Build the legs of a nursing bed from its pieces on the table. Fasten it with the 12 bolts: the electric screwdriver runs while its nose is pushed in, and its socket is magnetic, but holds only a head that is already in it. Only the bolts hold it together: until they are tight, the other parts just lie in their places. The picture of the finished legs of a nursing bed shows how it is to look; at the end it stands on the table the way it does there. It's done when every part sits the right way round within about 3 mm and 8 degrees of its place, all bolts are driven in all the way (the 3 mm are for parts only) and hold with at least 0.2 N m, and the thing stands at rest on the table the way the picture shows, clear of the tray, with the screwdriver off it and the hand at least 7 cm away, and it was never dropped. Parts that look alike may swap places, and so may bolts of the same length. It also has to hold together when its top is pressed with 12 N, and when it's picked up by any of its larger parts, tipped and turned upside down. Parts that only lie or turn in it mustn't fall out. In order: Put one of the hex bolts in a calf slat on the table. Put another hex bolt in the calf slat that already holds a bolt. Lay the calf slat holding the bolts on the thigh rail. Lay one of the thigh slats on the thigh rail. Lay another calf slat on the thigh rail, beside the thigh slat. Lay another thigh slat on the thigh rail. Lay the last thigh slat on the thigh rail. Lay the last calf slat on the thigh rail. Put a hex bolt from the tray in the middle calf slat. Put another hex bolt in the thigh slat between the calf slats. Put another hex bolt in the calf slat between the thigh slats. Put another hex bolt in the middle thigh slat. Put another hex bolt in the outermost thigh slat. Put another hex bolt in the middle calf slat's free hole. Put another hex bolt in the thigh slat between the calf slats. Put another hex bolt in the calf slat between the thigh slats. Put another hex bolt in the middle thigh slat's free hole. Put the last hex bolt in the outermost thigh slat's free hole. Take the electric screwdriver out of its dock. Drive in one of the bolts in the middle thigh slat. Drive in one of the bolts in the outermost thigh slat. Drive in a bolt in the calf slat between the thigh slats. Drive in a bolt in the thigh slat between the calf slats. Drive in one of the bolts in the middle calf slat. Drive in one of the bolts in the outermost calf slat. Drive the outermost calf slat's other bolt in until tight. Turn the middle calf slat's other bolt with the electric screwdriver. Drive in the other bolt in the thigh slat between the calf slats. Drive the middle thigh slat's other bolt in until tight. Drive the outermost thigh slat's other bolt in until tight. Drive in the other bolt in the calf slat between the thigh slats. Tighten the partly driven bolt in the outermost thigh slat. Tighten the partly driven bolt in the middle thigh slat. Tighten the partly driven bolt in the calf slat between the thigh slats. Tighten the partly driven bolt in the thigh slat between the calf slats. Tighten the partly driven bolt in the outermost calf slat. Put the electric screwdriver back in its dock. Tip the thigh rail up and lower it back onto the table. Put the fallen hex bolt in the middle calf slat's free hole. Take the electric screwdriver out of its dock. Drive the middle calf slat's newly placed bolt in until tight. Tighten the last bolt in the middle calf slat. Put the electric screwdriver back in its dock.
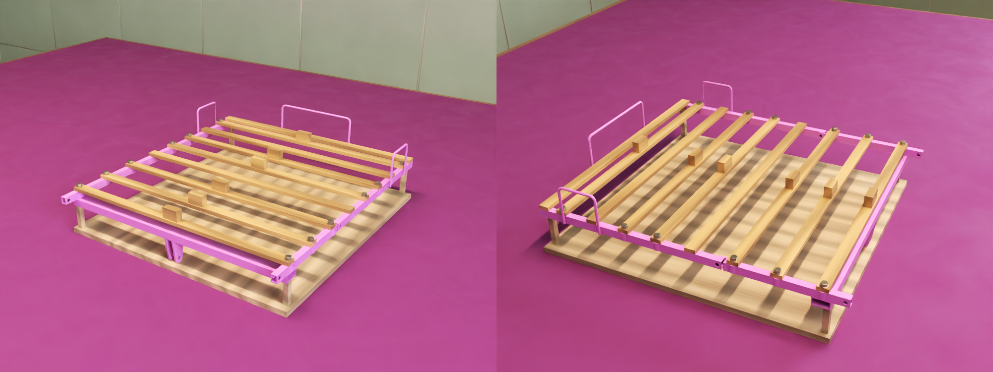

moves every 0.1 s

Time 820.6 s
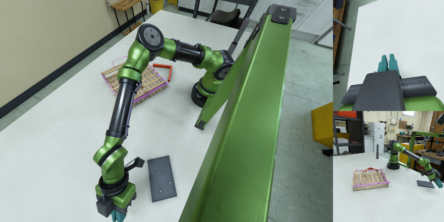C561 R466611219494571430408522531008e488547332

R507500482491512500500
R507501487493513500500
R508502490494513499500
R508500492494512499500
